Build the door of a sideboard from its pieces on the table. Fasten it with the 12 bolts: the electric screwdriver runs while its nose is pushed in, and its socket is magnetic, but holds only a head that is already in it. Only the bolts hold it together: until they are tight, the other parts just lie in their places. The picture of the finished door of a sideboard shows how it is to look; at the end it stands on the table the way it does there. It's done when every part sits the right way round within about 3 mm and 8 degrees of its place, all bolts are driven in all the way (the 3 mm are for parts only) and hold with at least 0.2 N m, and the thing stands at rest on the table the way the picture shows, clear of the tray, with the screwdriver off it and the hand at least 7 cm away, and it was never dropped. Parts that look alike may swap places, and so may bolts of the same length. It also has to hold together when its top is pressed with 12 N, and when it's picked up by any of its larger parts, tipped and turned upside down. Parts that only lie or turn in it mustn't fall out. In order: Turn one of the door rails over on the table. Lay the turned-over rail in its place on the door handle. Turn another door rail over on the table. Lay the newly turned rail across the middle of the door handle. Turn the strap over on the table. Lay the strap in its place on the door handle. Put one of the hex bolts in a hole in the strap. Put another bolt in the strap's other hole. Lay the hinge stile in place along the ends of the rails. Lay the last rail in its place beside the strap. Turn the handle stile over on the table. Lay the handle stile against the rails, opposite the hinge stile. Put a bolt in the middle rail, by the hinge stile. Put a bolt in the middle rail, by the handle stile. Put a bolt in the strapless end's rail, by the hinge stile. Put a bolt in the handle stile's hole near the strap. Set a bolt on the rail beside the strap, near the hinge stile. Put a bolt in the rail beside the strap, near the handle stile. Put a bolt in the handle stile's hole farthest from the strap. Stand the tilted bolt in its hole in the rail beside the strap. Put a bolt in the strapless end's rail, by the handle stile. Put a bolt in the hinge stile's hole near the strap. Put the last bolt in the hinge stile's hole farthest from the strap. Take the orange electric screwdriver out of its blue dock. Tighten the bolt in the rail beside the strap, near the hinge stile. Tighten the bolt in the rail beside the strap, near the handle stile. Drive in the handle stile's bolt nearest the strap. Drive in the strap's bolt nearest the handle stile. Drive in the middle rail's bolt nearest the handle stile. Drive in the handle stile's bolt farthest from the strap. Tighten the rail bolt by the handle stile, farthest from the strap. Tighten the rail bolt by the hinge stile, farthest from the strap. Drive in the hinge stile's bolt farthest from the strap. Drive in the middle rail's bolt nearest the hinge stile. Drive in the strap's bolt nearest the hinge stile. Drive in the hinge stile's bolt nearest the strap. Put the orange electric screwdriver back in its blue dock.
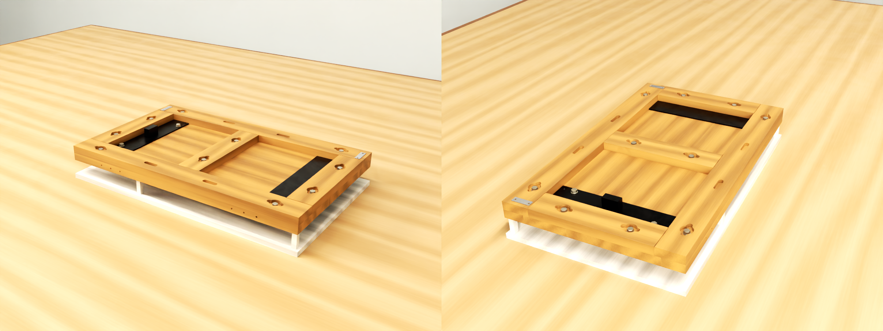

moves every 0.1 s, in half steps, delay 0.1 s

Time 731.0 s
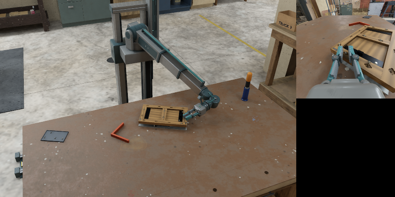C535 R553795617415516450450499586013e585778663

R500492500
R499478498
R499464498
R499458498
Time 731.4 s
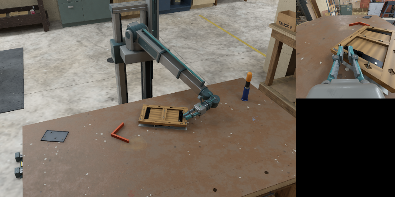C535 R553794617415516450450499586013e585777663

R500464500
hold
hold
hold
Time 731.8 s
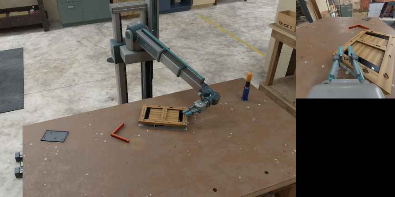C535 R553788617415516451450499586013e585772663

hold
hold
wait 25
R498500501500500500503
R480500498493506495503
